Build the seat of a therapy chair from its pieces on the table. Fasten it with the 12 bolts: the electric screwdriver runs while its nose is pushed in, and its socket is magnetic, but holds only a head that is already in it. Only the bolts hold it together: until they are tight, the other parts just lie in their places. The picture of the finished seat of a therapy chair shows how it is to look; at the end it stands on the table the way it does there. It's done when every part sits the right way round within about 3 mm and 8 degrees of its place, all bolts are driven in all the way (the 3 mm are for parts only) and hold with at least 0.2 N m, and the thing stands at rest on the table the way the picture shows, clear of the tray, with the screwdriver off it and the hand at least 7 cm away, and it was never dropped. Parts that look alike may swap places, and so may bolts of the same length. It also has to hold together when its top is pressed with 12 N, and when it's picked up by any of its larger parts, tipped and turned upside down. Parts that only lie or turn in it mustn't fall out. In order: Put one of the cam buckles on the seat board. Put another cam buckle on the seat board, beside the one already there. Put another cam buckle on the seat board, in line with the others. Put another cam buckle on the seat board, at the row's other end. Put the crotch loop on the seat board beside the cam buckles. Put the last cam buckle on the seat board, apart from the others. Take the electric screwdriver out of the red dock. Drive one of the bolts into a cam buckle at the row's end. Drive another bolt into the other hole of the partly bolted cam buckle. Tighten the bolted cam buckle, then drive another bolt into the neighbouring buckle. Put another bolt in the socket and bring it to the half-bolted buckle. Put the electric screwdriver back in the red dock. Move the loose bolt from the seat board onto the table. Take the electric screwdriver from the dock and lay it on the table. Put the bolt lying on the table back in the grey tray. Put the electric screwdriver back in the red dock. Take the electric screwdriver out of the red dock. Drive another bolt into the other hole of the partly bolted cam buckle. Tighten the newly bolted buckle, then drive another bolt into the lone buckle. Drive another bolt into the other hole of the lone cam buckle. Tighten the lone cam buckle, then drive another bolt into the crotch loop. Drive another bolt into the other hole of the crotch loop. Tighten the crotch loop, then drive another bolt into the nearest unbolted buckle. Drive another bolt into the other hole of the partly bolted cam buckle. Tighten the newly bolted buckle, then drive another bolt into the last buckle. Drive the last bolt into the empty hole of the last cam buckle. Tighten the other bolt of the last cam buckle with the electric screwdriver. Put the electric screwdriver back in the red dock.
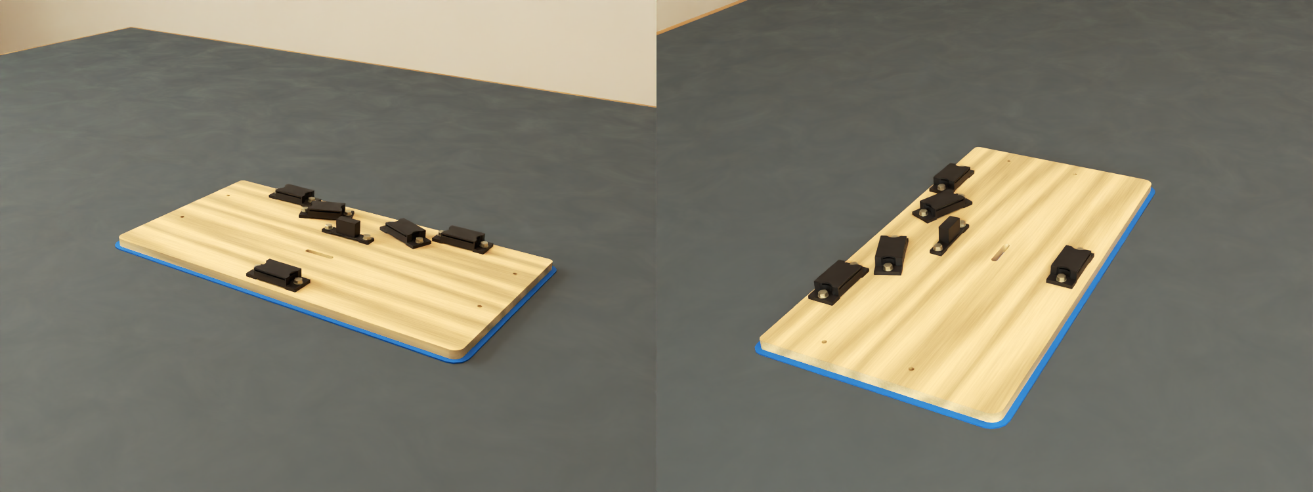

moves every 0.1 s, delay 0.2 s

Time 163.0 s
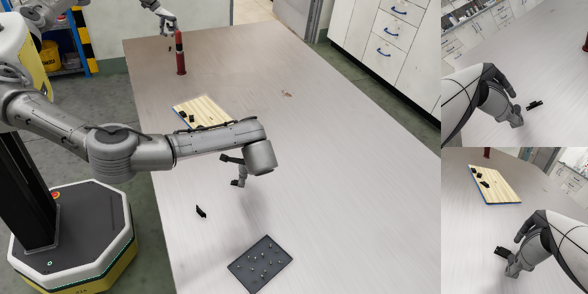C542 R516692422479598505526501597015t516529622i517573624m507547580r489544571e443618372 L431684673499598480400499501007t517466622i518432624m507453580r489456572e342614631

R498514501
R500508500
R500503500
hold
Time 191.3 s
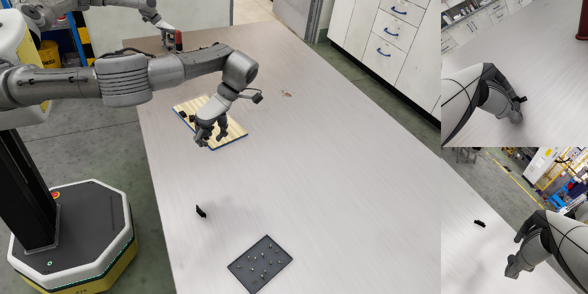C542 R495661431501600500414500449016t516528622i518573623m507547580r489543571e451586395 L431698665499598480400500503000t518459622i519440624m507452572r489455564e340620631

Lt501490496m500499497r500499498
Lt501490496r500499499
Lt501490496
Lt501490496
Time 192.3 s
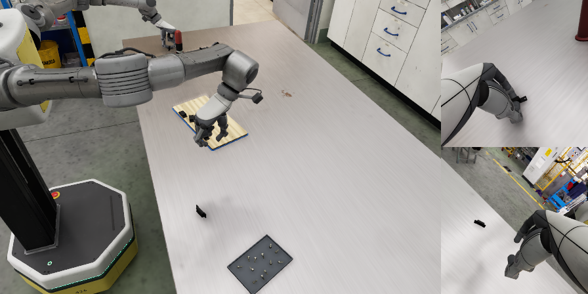C542 R495661431501600500414500449016t516528622i518573623m507547580r489543571e451586395 L431696665499598480400500502000t518459622i519440624m507451568r489454560e338618632

L496484458500496500500t501490496
L496486451500495500500t501490496
L495488450500495500500t501490496
L495490449499495500500t501490496
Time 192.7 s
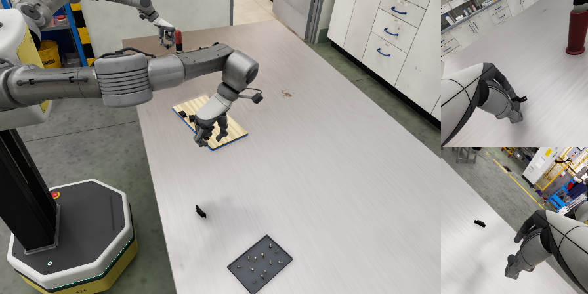C542 R495661431501600500414500449016t516528622i518573623m507547580r489543571e451586395 L430690651500598480400500498000t518459622i519440624m507451568r489454560e328607633

L496490448499495500500t500490496
L495490448499496500500t500490496
L495490448499496499500t500490496
L495491447499495499500t500490496
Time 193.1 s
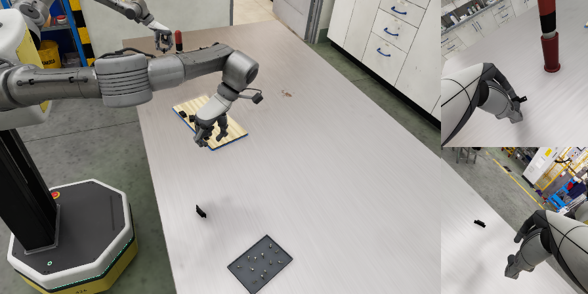C542 R495661431501600500414500449016t516528622i518573623m507547580r489543571e451586395 L429685629501598480400499490000t518459622i519440624m507451568r489454560e321601632

L496491448499495499500t500490496
L499493448499495500500t500490496e506508501
L501494448500495500500t500490496
L506494448500495500500t500490496
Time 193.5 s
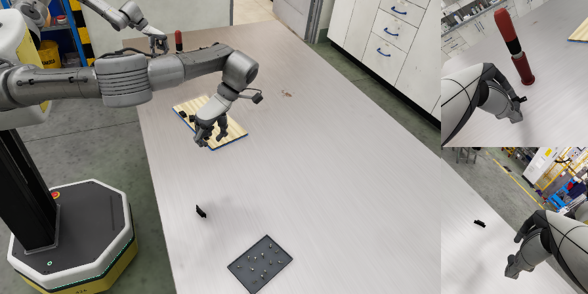C542 R495661431501600500414500449016t516528622i518573623m507547580r489543571e451587395 L427682606503598480401500483000t518459622i519440624m507451568r489454560e320603632

L510495449499495500500t500490496
L516498453499495500500t500490496
L524499455500495500500t500490496
L528499455500495500500t500490496
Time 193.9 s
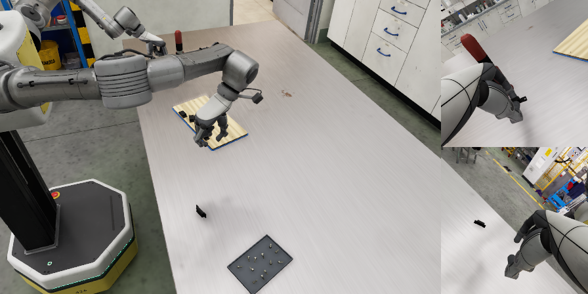C542 R495661431501600500414500449016t516528622i518573623m507547580r489543571e451587395 L431680584505598480403500475000t518459622i519440624m507451568r489454560e331612633

L528499456500495500500t500490496
L526499456500495500500t500491496e554524483
L524500455500495500500t500491496
L523501455501495499500t500491497
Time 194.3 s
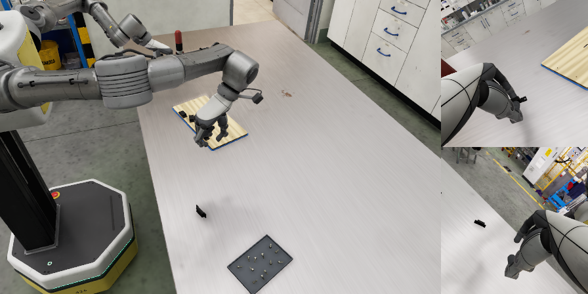C542 R495661431501600500414500449016t516528622i518573623m507547580r489543571e451586395 L443680565506598480405499468000t518459622i519440624m507451568r489454560e354625628

L524502454501495499500t500491497e553522471
L526502455500495500500t500491497
L526504455500495500500t500490496
L526505455500495499500t500490496e546514461
